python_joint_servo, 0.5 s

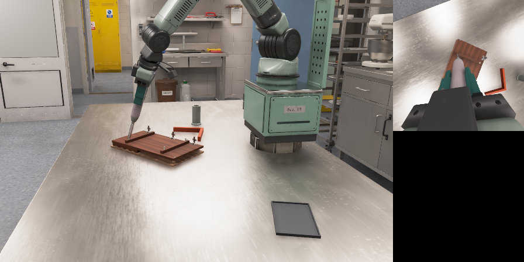R joints -31 40 -24 107 -11 25 37, 514 12 201, 26 -29 -92, -27 -94 22, 32. Camera 513 1210 443, -16 -94 -29, -99 16 0
arm.servo_j([-0.548, 0.690, -0.424, 1.875, -0.199, 0.437, 0.649])
arm.gripper.move(0.032)

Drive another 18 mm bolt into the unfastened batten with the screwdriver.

arm.servo_j([-0.372, 0.598, -0.215, 1.840, -0.061, 0.623, 0.481])
arm.gripper.move(0.000)
